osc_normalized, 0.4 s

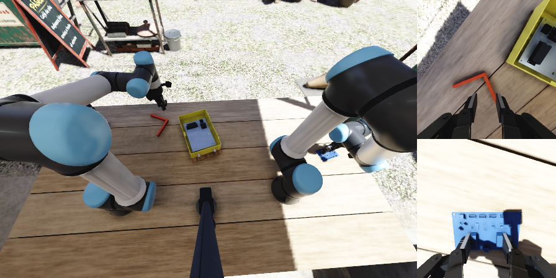R 260 -727 25, 0 0 -100, -26 97 0, 50. L 532 227 171, 0 0 -100, -74 -67 0, 33. Camera -94 -4 847, 50 -3 -87, -6 -100 0

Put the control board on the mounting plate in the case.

[0.000, -0.002, 0.023, 0.000, 0.000, 0.000, 0.04, 0.000, 0.000, 0.000, 0.000, 0.000, 0.000, 0.23]
